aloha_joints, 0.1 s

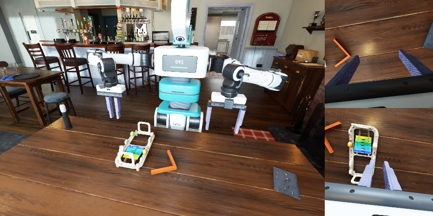R joints 101 59 -97 107 96 -91 48, 440 -288 248, 0 0 -100, 0 -100 0, 27. L joints 79 51 -70 108 87 -104 55, 439 241 247, 0 0 -100, 1 100 0, 116. Torso joints 404. Base. Camera 1075 101 644, -87 -19 -45, -21 98 1
[1.386, 0.889, -1.216, 1.882, 1.524, -1.809, 0.960, 0.91, 1.769, 1.028, -1.697, 1.866, 1.683, -1.586, 0.836, 0.21, 0.404, 0.000, 0.000, 0.000]

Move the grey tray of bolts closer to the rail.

[1.353, 0.951, -1.216, 1.875, 1.503, -1.780, 0.885, 0.91, 1.769, 1.028, -1.697, 1.866, 1.683, -1.587, 0.837, 0.21, 0.404, 0.000, 0.000, 0.000]
